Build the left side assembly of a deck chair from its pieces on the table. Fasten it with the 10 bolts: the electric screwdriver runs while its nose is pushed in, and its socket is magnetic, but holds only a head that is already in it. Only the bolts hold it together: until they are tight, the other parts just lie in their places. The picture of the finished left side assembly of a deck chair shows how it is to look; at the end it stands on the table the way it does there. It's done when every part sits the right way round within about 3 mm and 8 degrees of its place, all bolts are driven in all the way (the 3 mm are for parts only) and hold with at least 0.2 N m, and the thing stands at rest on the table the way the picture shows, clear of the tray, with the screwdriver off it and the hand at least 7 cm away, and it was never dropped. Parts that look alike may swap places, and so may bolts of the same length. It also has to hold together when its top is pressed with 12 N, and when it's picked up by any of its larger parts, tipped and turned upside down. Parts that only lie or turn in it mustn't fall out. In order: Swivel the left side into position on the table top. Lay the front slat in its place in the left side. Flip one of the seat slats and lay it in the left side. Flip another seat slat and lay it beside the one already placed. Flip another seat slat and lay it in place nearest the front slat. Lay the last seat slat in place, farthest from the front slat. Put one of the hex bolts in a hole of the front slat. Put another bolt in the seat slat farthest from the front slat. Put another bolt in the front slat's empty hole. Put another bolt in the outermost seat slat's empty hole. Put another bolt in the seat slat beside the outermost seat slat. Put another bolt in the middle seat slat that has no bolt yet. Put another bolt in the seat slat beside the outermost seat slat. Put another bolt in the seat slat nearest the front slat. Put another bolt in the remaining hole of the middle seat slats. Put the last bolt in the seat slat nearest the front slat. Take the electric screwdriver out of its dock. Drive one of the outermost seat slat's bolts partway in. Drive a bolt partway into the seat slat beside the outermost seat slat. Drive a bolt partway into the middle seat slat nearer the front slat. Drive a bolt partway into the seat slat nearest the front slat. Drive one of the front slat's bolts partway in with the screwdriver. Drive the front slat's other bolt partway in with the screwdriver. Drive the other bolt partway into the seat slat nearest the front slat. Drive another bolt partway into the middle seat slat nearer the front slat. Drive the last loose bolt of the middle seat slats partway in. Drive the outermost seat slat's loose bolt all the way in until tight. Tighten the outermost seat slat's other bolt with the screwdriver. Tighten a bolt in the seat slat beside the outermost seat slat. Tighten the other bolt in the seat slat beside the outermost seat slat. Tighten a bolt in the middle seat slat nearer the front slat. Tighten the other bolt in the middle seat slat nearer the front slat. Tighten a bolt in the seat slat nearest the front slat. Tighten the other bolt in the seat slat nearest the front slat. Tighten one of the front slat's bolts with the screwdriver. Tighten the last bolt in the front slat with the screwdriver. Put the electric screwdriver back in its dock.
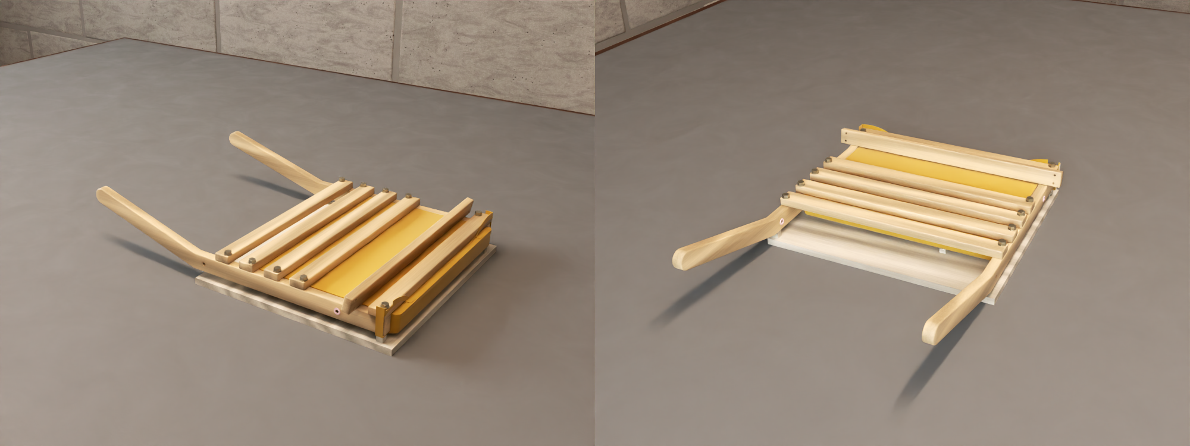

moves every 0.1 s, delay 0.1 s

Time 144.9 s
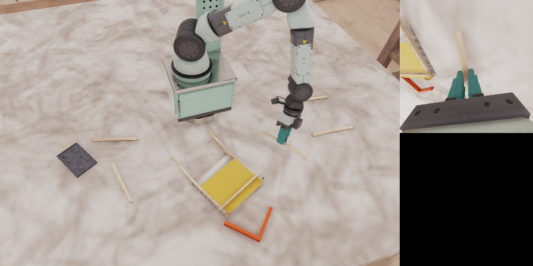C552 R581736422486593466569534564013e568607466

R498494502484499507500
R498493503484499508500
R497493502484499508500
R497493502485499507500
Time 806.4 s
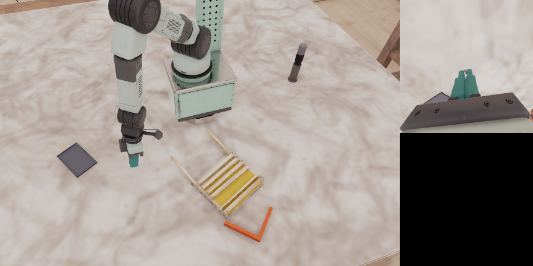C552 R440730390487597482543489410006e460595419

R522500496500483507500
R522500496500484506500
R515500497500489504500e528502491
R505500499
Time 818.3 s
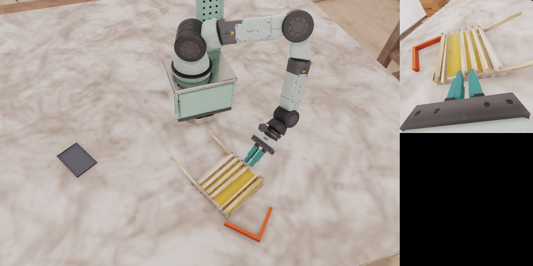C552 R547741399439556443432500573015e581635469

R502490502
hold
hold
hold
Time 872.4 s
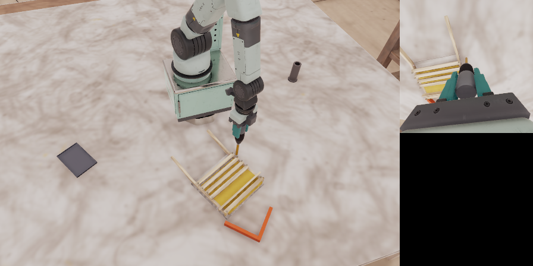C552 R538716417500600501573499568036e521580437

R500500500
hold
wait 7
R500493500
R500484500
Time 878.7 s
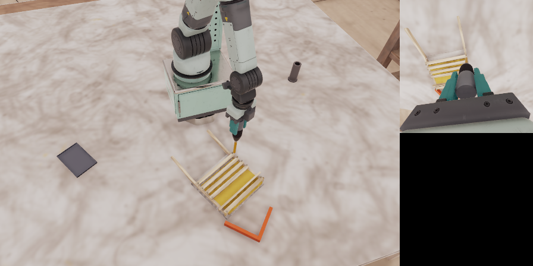C552 R534702410500600501573499568036e511573445

R497503504
R497504504
R498504503
R499503501
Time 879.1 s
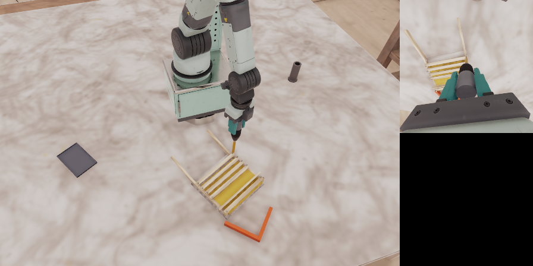C552 R533704412500600501573499568036e511574444

R500502500
R500502500
R500502499
R500503498
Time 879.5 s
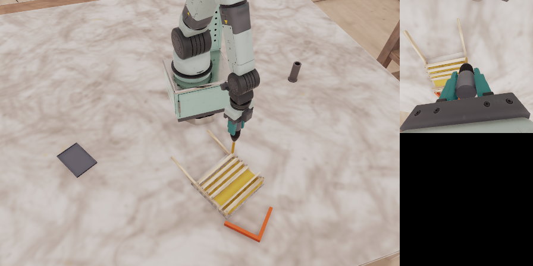C552 R532705412500600501573499568036e511574443

R500502498
R501503499500500500500
hold
hold
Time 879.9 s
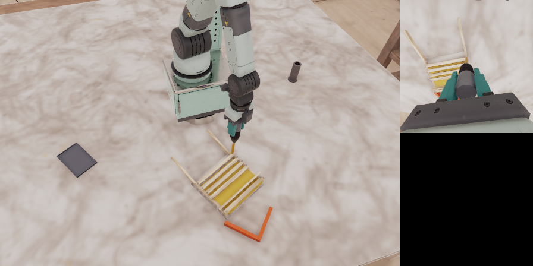C552 R532706412499600501573500568036e512575442

R500500500
R500498500
hold
R500499500
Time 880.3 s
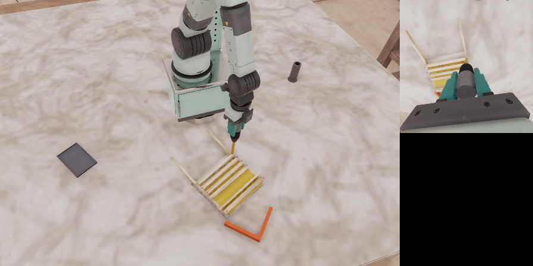C552 R532706412499600501573500568036e512575443

hold
hold
hold
hold
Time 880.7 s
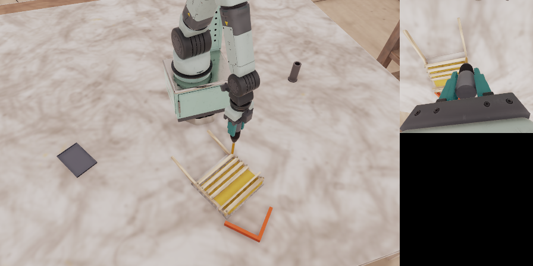C552 R532706412499600501573500568036e512575443

hold
hold
hold
hold
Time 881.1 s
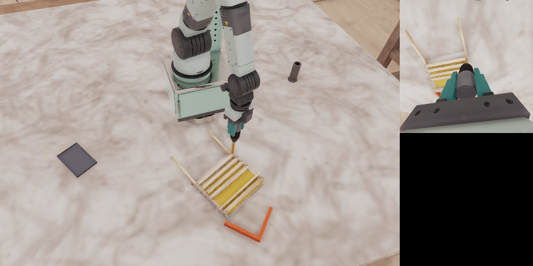C552 R532706412499600501573500568036e512575443

R500501500
R501504500
R500506501
R500505501
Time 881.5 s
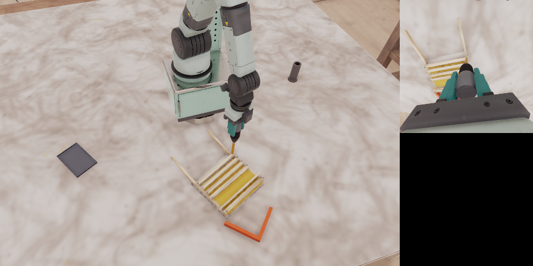C552 R532706412499600501573500568036e513575442

R500502500
R500498500
R499497500
R500498500
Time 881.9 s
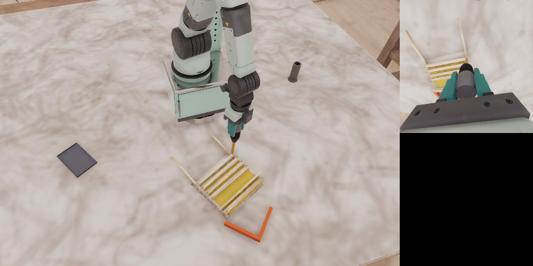C552 R532706412499600501573500568036e512575442

R500500500
R500504500
R500506499
R500504500
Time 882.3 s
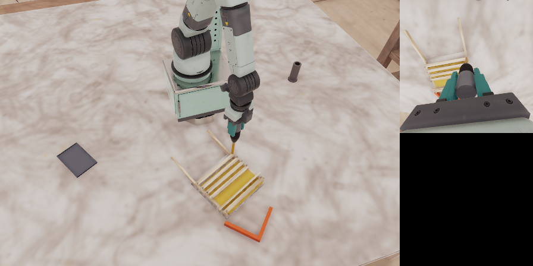C552 R532706412499600501573500568036e512575442

R500501500
R499498501
R499496500
hold
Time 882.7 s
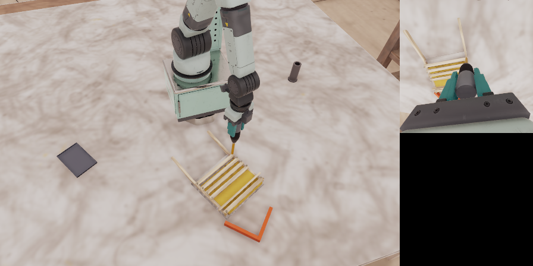C552 R532706412499600501573500568036e512575442

R500499500
R500503500
R500505500
R500505500
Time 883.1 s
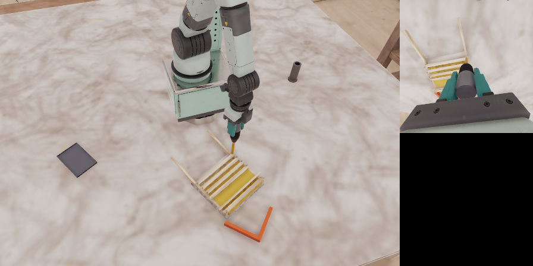C552 R532706412499600501573500568036e512575442

R500501499
R500496500
R500495500
R500497500
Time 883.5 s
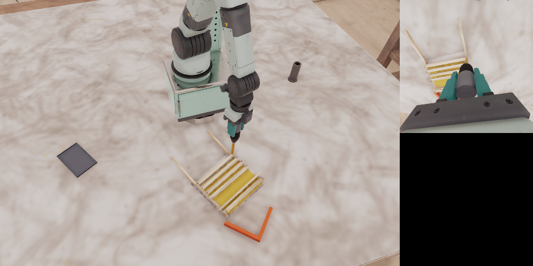C552 R532706412499600501573499568036e512575442

hold
hold
hold
hold
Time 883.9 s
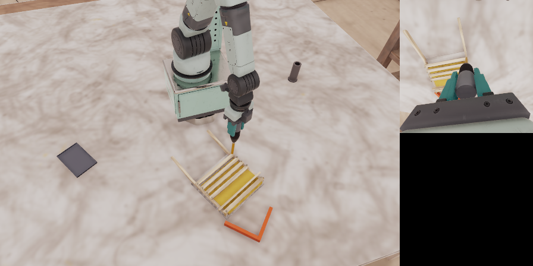C552 R532706412499600501573500568036e512575443

hold
hold
hold
hold
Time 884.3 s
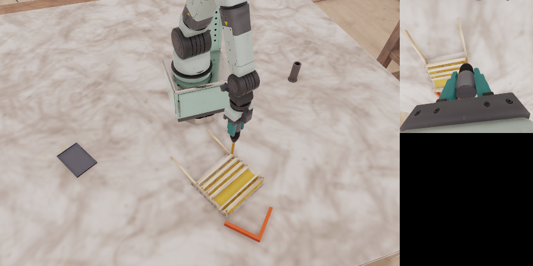C552 R532706412499600501573500568036e512575443

R500499500
R500503500
R500506500
R500505500
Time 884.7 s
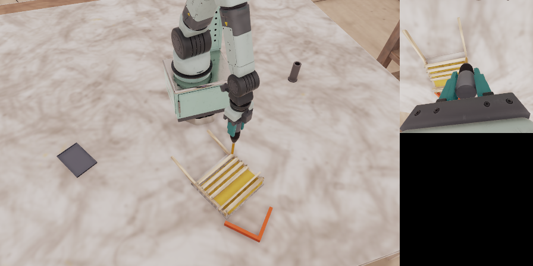C552 R532706412499600501573499568036e512575442

R500503500
R500499500
R499497500
R499498500
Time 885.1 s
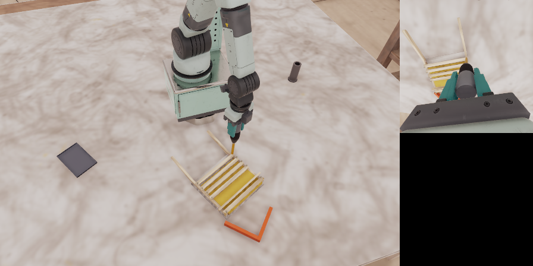C552 R532706412499600501573500568036e512575442

R500500500
R501503500
R501506500
hold
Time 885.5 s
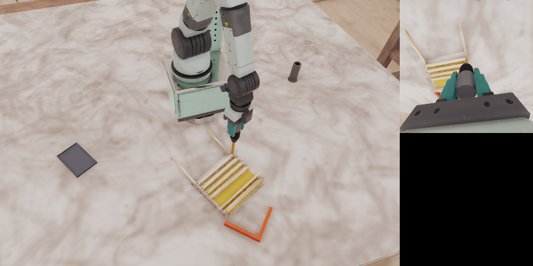C552 R532706412499600501573500568036e512575442

hold
R500499500
R500496500
R500497500
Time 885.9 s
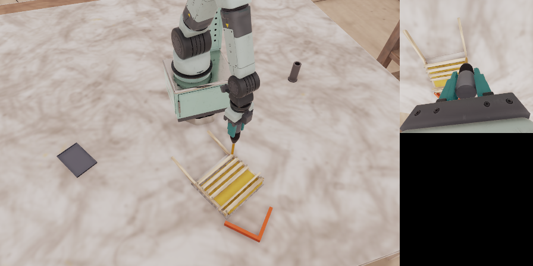C552 R532707412499600501573500568036e513575442

R500499500
R500502500
R501505500
R501505500
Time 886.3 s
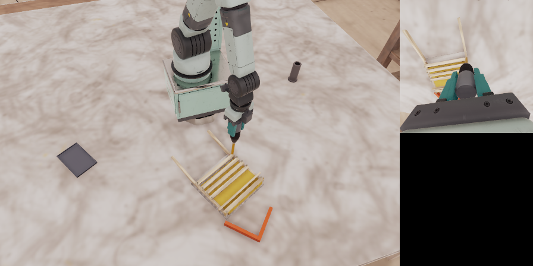C552 R532706412499600501573500568036e512575442

R500502500
R500498500
R500496500
hold
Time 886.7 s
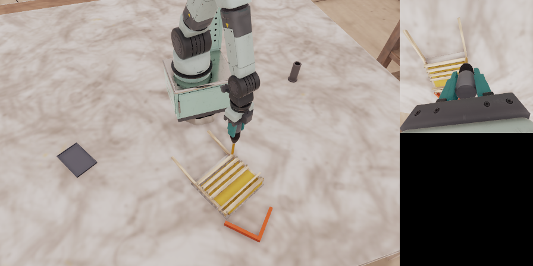C552 R532706412499600501573500568036e512575442

hold
R500502500
R500505500
R500505501
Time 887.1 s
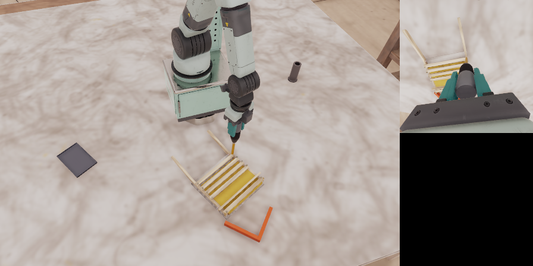C552 R532707412499600501573500568036e512575442

R500502501
R500498500
R500496500
hold
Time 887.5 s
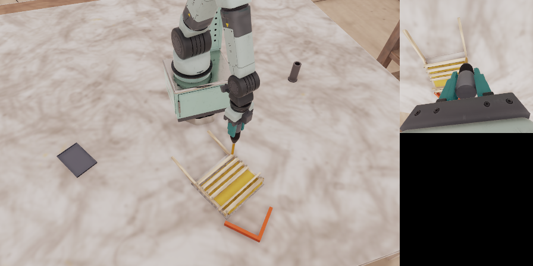C552 R532707412499600501573500568036e512575442

R499499500
hold
hold
hold
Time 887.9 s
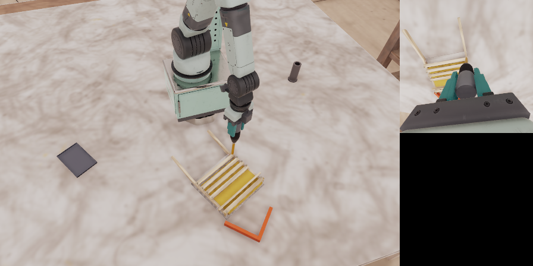C552 R532706412500600501573499568036e512575442

hold
hold
hold
hold
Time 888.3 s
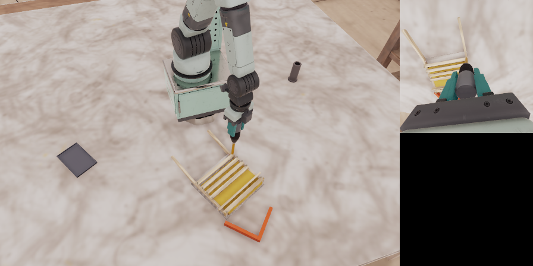C552 R532706412500600501573499568036e512575442

hold
R500501500
R501504500
R501506501
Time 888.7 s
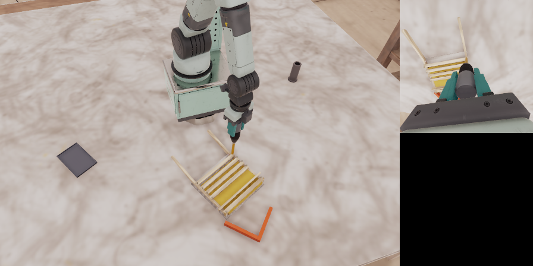C552 R532706412500600501573499568036e512575442

hold
R500501500
R500498500
R500497500
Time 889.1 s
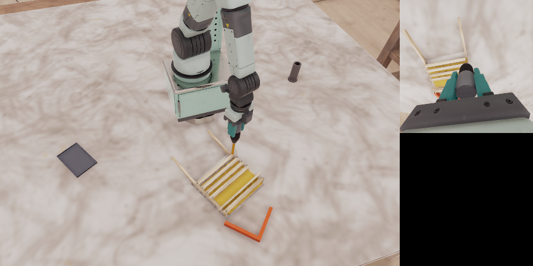C552 R532707412499600501573500568036e513575442

R500498500
R500500500
R500504500
R500506500
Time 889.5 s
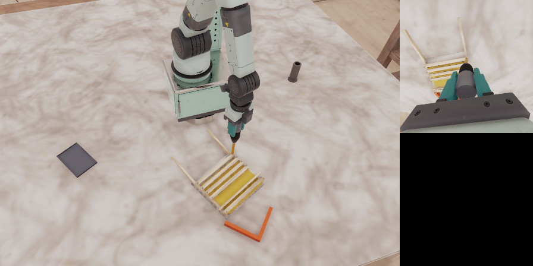C552 R532707412499600501573500568036e513575442

hold
R500501500
R500497500
R500496500
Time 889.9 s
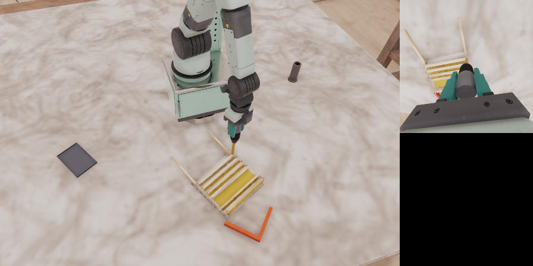C552 R532707412499600501573500568036e512575442

hold
hold
hold
hold
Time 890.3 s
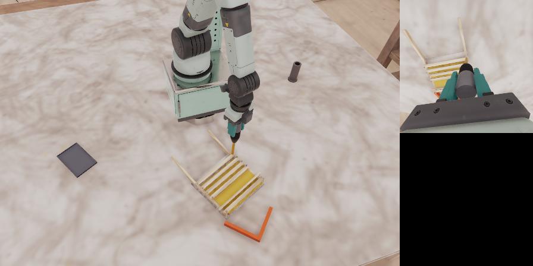C552 R532707412499600501573500568036e512575442

hold
hold
hold
hold
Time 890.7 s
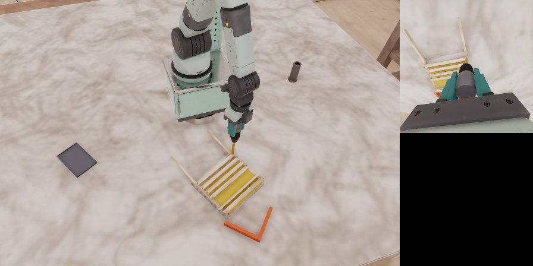C552 R532707412499600501573500568036e512575442

hold
hold
hold
hold
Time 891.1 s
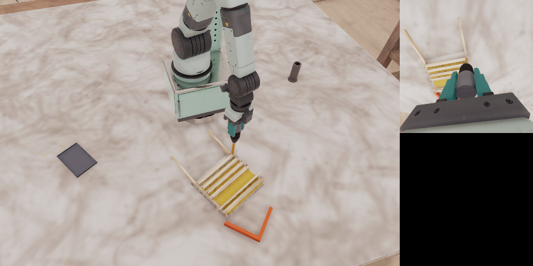C552 R532706412499600501573500568036e512575442

hold
hold
hold
hold
